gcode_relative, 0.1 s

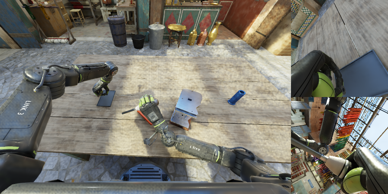R 438 16 162, 96 25 -14, -2 54 84, 0, tips 15 42 123, 21 49 125, 4 43 122, -12 47 121, -27 46 108. L 557 287 46, -17 -7 -98, 11 -99 5, 0, tips 18 -39 106, 19 -52 108, 7 -45 63, -10 -43 56, -22 -41 51. Base. Head 0 50. Camera 100 1 583, 64 0 -77, 0 -100 0

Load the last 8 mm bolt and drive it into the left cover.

T2 G91 G1 X-1.0 Y-0.5 Z1.8 A-0.8 B0.9 C-1.5 S0.0
